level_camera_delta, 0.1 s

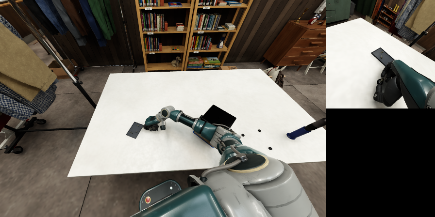R -90 715 355, -7 99 -13, -99 -5 11, 13, tips 18 27 107, 17 67 108, 6 43 74, -10 40 66, -21 39 60. Base. Head -22 52. Camera 714, 0 79 61, 100 0 0

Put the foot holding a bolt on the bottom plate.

R500503499500500500501t500500500i500500500m500500500r500500500l500500499 B500500500 E500500
